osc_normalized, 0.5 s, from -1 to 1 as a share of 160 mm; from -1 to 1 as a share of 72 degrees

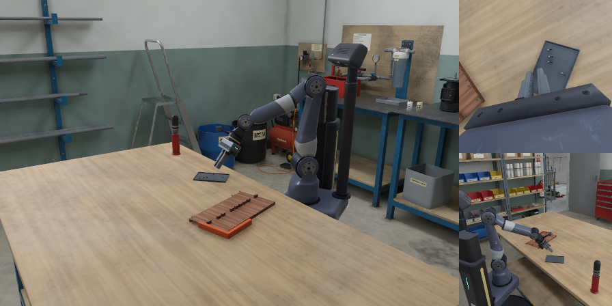R 337 -307 70, 48 -35 -80, -60 -80 -1, 11. Base. Camera 1806 550 660, -84 -46 -30, -48 88 0

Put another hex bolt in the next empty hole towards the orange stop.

[0.035, -0.018, -0.171, 0.000, 0.000, 0.000, 0.80, 0.000, 0.000, 0.000]
